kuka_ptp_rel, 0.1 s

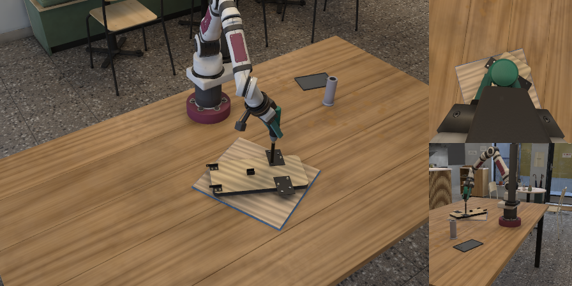R joints 18 31 99 10 76 -149, 391 -6 167, -1 50 -86, 100 3 1, 30. Camera 1183 -754 1045, -63 42 -65, 55 83 0

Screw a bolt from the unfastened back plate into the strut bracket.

PTP_REL {A1 -0.21, A2 -0.09, A3 0.10, A4 0.11, A5 -0.11, A6 0.19}
GRIP(0.0)
